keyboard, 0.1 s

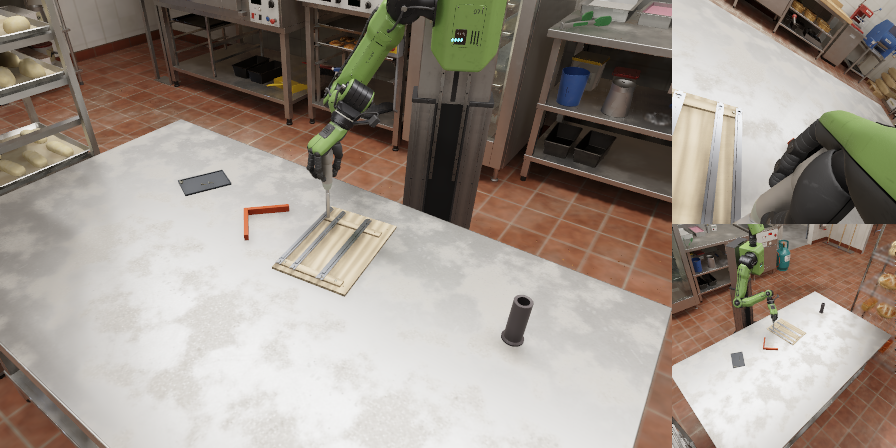R -29 690 1161, -2 100 2, -84 -1 -54, 22, tips 16 21 124, 24 57 125, 6 58 125, -11 43 57. Base. Camera 845, 0 59 81, 100 0 0

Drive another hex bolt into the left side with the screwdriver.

> d1 r1 s1 x15
